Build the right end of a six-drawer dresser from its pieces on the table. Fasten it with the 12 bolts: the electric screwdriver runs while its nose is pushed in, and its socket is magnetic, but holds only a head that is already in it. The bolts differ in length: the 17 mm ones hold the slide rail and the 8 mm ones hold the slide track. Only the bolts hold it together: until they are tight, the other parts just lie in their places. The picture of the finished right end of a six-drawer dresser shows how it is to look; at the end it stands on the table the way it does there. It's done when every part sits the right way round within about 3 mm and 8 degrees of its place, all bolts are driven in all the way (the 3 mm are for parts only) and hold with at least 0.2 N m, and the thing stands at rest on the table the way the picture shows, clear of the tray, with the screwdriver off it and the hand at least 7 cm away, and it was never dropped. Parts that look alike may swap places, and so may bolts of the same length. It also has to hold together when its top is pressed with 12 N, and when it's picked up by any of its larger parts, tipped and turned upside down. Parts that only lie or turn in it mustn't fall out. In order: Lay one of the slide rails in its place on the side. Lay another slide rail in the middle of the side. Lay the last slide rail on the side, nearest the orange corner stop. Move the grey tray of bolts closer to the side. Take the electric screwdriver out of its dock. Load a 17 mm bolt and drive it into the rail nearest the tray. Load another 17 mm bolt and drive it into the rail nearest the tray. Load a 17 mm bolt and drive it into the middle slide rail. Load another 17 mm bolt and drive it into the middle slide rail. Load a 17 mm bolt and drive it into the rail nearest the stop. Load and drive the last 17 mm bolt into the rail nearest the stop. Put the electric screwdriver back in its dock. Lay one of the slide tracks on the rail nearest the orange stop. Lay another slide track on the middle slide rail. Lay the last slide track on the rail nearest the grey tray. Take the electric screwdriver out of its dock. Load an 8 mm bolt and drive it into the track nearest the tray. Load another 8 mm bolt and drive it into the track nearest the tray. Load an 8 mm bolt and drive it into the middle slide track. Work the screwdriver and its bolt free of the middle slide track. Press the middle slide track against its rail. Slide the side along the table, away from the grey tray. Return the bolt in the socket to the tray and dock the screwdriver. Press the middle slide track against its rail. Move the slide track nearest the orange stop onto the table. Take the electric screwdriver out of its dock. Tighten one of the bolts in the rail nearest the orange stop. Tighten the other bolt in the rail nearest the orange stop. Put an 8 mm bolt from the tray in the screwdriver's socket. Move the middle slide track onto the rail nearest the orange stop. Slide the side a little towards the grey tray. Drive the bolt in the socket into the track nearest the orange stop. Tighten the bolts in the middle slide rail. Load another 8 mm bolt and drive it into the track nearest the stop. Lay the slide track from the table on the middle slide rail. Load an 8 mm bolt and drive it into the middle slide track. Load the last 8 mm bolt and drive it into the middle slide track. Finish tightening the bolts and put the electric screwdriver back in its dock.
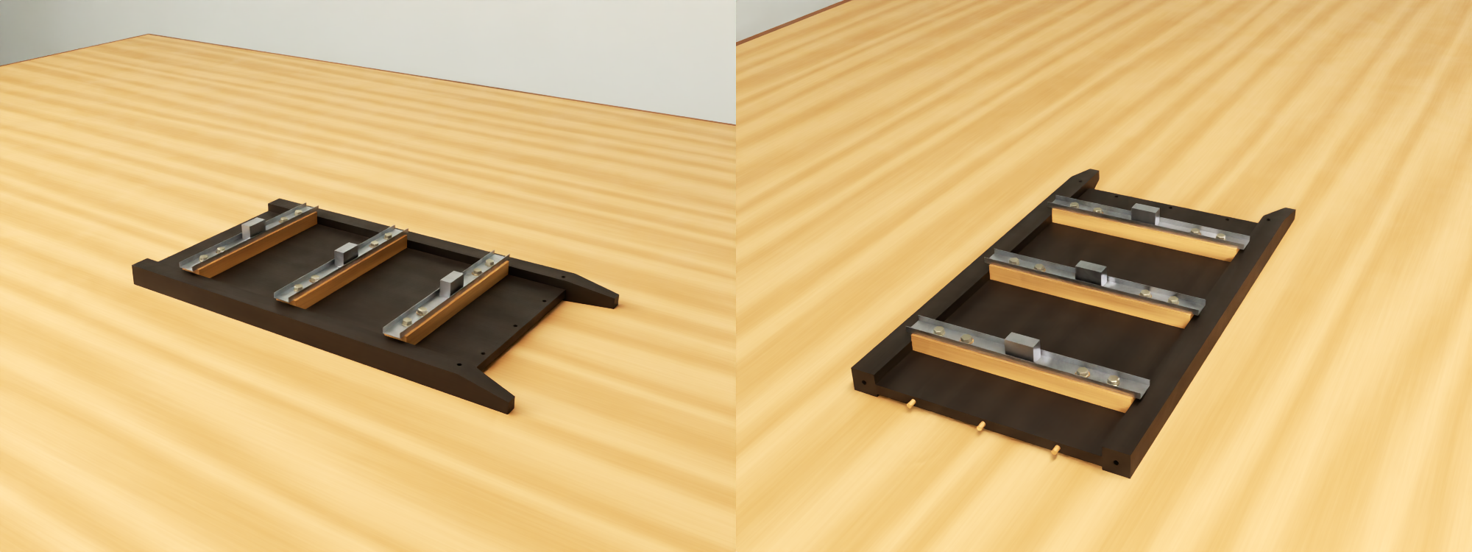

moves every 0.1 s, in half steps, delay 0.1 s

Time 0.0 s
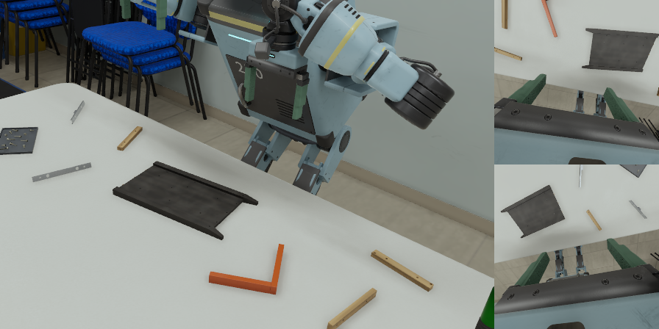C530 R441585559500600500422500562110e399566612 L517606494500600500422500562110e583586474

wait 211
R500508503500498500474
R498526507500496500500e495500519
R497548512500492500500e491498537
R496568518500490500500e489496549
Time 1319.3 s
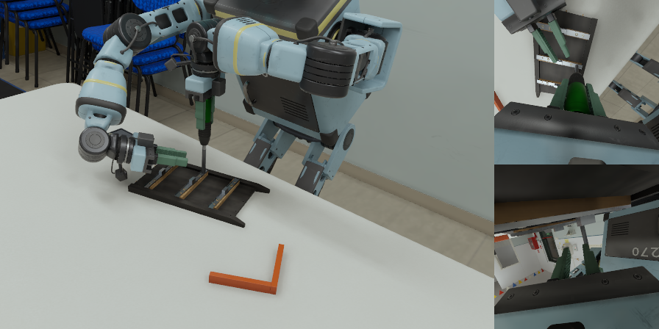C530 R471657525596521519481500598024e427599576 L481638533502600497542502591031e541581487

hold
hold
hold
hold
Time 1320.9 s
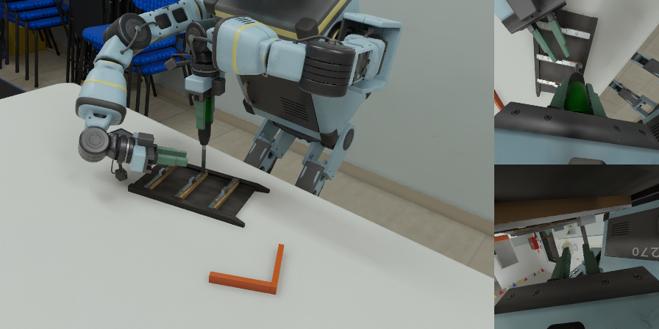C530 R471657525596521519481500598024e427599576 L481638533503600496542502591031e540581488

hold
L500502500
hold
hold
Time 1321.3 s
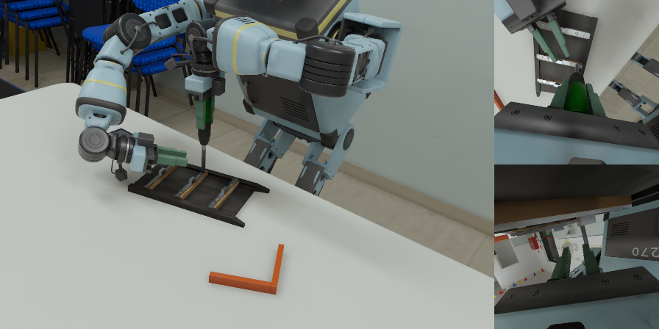C530 R471657525596521519481500598024e427599576 L481638533503600496542502591031e540581488

hold
hold
hold
hold
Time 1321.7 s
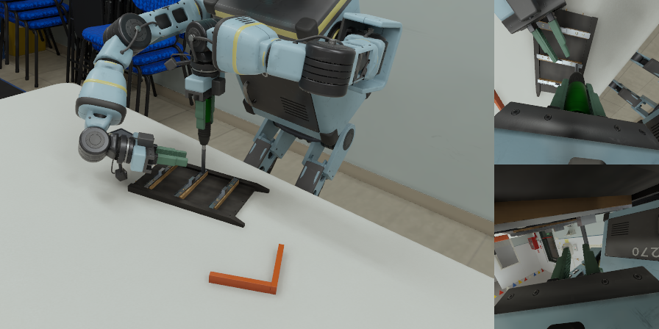C530 R471657525596521519481500598024e427599576 L481638533502600496542502591031e540581488

hold
hold
hold
hold
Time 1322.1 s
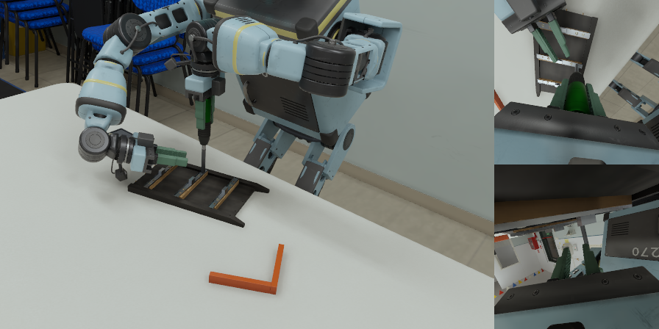C530 R471657525596521519481500598024e427599576 L481638533502600496542502591031e540581488

L500504500
L500502500
L500504500
L500502500
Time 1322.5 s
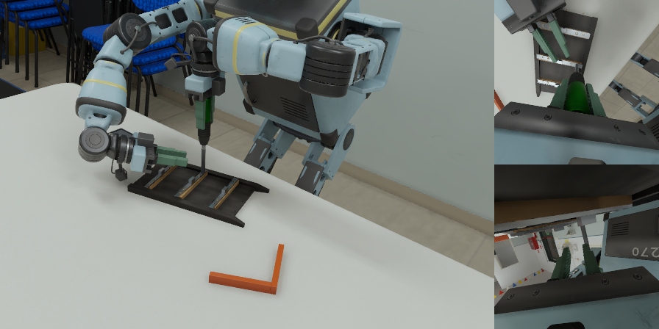C530 R471657525596521519481500598024e427599576 L481638533502600496542502591031e540581488

hold
hold
hold
hold
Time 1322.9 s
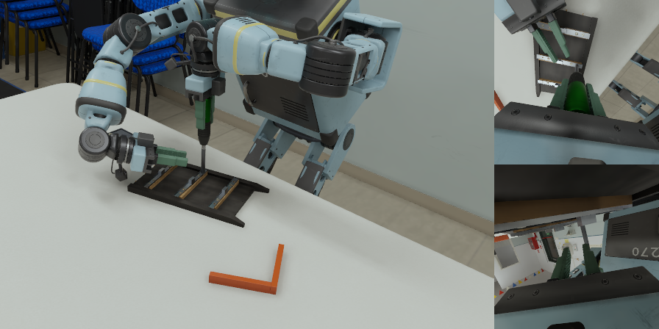C530 R471657525596521519481500598024e427599576 L481638533502600496542502591031e541581488

hold
hold
hold
hold
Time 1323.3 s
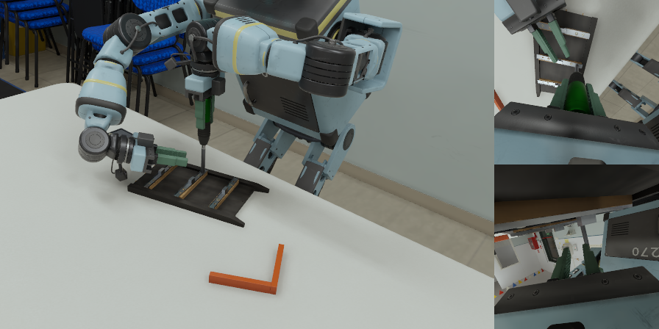C530 R471657525596521519481500598024e427599576 L481638533502600496542502591031e540581488

hold
hold
hold
hold
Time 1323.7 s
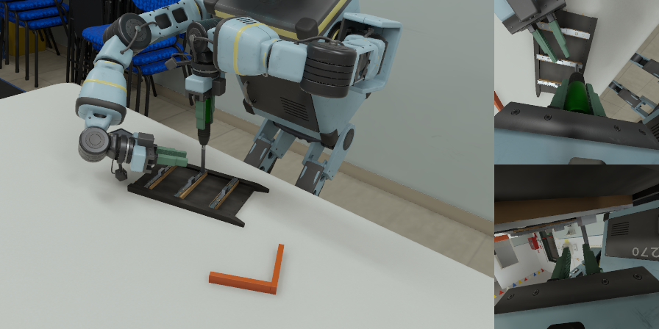C530 R471657525596521519481500598024e427599576 L481638533502600497542502591031e541581487

hold
hold
hold
L500504500
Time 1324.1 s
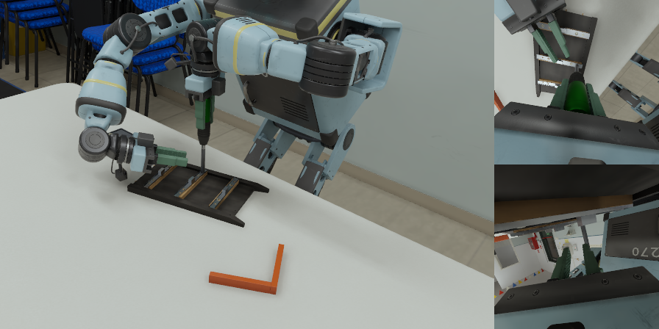C530 R471657525596521519481500598024e427599576 L481638533502600497542502591031e541581487

L500502500
L502502499
hold
L502502499
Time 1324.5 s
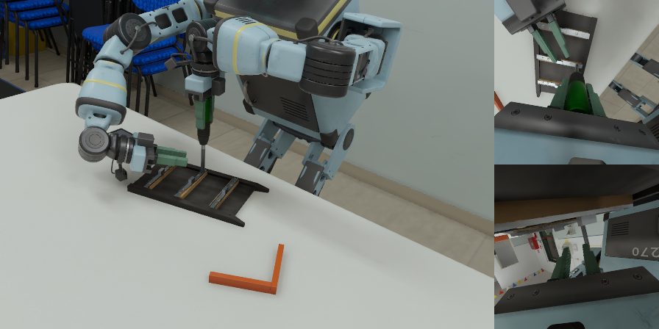C530 R471657525596521519481500598024e427599576 L481638533502600497542502591031e541581487

hold
hold
hold
hold
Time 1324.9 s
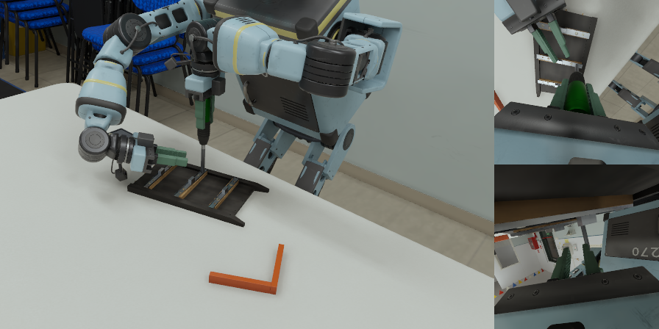C530 R471657525596521519481500598024e427599576 L481638533502600497542502591031e541581487

hold
hold
hold
hold
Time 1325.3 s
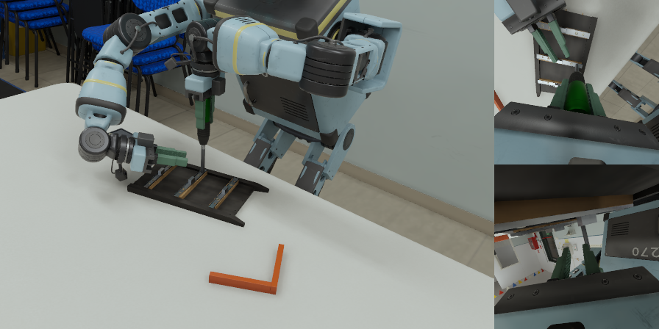C530 R471657525596521519481500598024e427599576 L481638533502600497542502591030e541581487

hold
hold
hold
hold
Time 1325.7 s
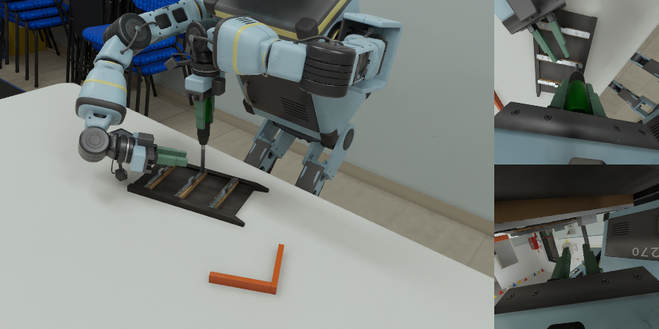C530 R471657525596521519481500598024e427599576 L481637533502600497542502591030e541581487

hold
hold
hold
hold
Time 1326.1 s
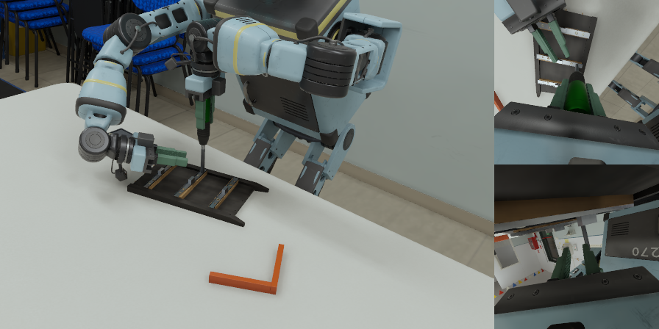C530 R471657525596521519481500598024e427599576 L481638533502600497542502591030e541581487

hold
hold
hold
hold
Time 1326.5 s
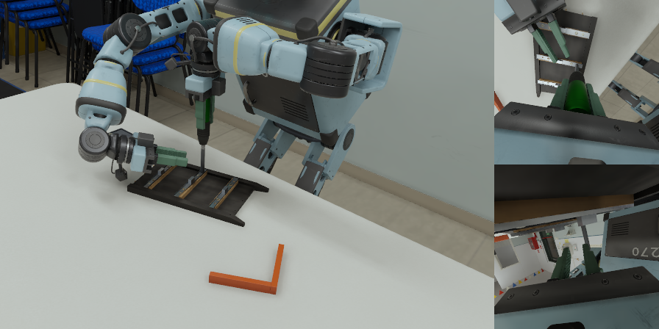C530 R471657525596521519481500598024e427599576 L481638533502600497542502591030e541581487

L502504499
L502502499
hold
hold
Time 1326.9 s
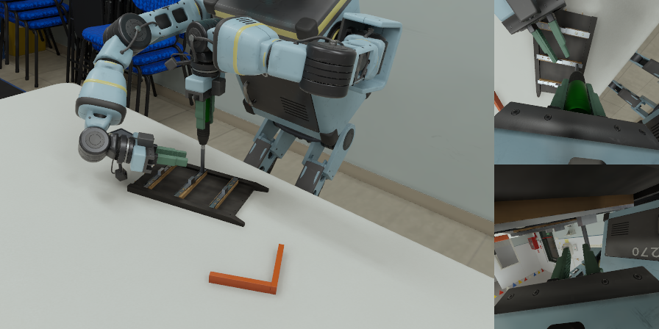C530 R471657525596521519481500598024e427599576 L481638533502600497542502591031e541581487

L500502500
L500504500
L500502500
hold
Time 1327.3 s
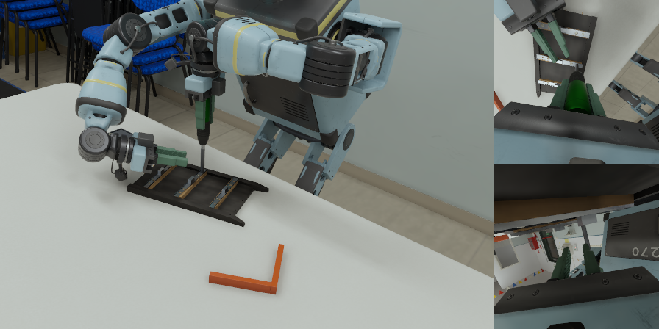C530 R471657525596521519481500598024e427599576 L481638533502600497542502591030e541581487

hold
hold
hold
hold
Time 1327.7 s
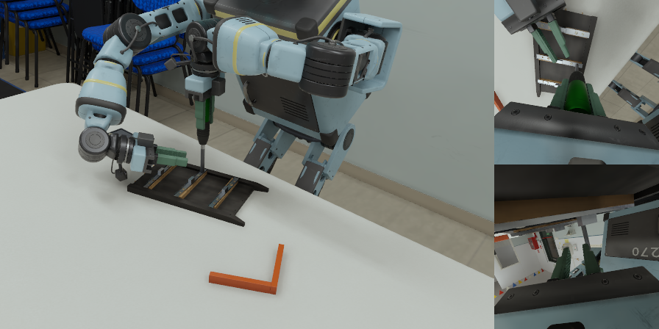C530 R471657525596521519481500598024e427599576 L481638533502600497542502591031e541581487

hold
hold
hold
hold
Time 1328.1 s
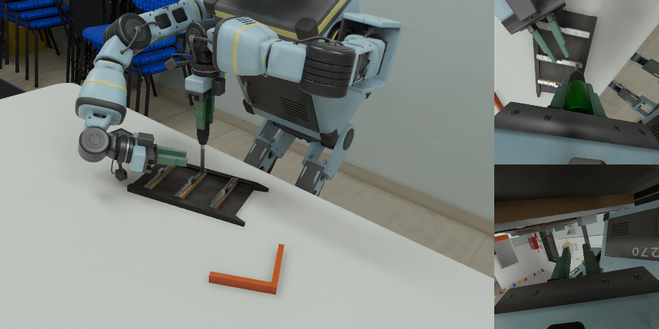C530 R471657525596521519481500598024e427599576 L481638533502600497542502591031e541581487

hold
hold
L502504499
L502502499
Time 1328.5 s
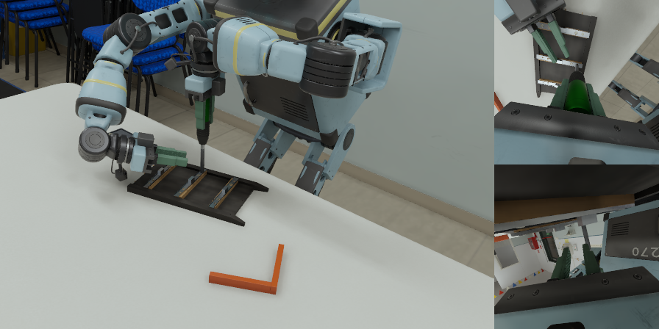C530 R471657525596521519481500598024e427599576 L481638533502600497542502591030e541581487

hold
hold
hold
hold
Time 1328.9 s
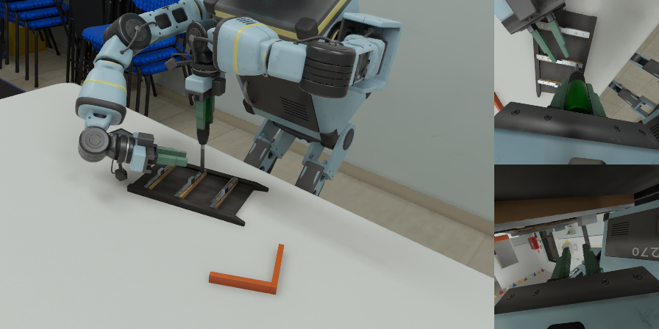C530 R471657525596521519481500598024e427599576 L481638533502600497542502591031e541581487

hold
hold
hold
hold
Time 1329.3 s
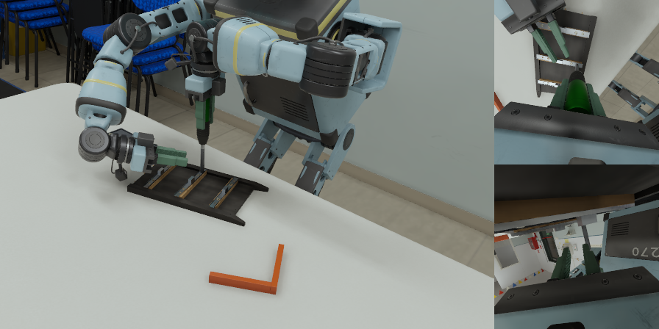C530 R471657525596521519481500598024e427599576 L481638533502600497542502591030e541581487

hold
hold
hold
hold
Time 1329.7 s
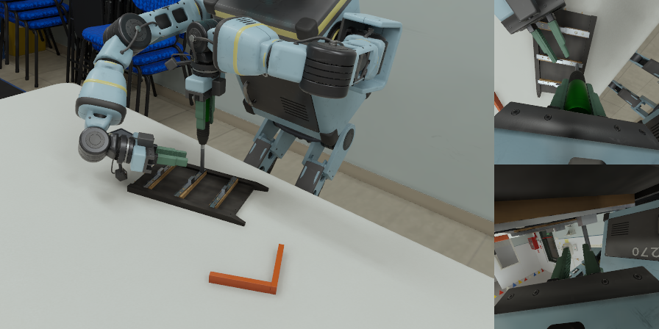C530 R471657525596521519481500598024e427599576 L481638533502600497542502591030e541581487

hold
hold
hold
hold
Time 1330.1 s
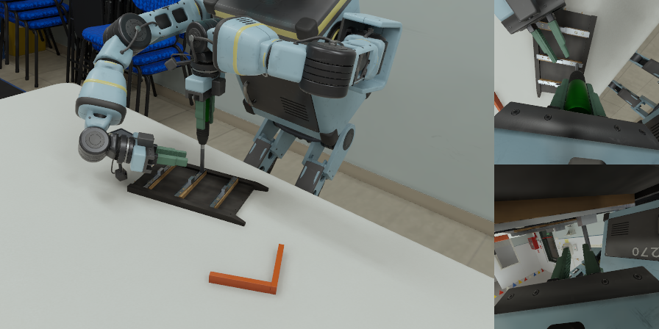C530 R471657525596521519481500598024e427599576 L481638533502600497542502591030e541581487

hold
hold
hold
hold
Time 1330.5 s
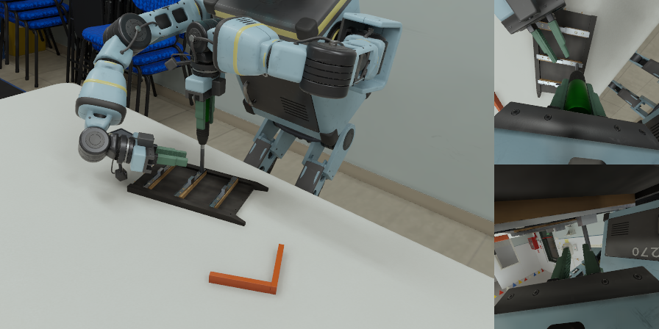C530 R471657525596521519481500598024e427599576 L481638533502600497542502591030e541581487

hold
hold
hold
hold
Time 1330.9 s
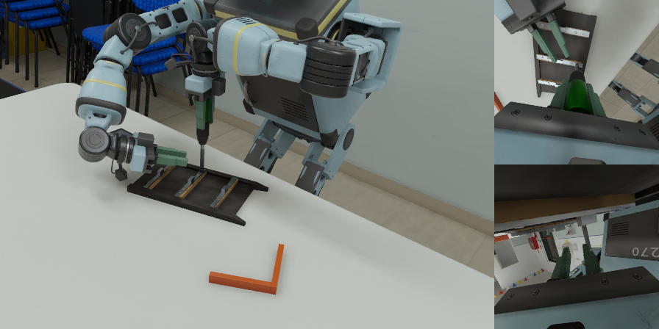C530 R471657525596521519481500598024e427599576 L481638533502600497542502591031e541581487

hold
hold
hold
hold
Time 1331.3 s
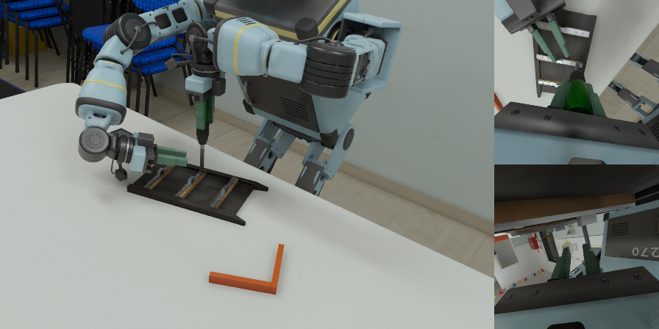C530 R471657525596521519481500598024e427599576 L481638533502600497542502591030e541581487

hold
hold
hold
hold
